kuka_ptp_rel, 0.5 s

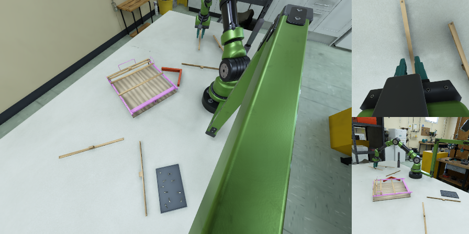R joints 47 49 -14 76 -2 50 -6, 321 -479 45, 10 -23 -97, -93 -37 -1, 24. Camera 12 444 528, 23 -41 -88, -87 -49 0

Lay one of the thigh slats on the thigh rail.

PTP_REL {A1 0.01, A2 1.65, A3 -0.23, A4 -0.28, A5 0.53, A6 -2.11, A7 1.10}
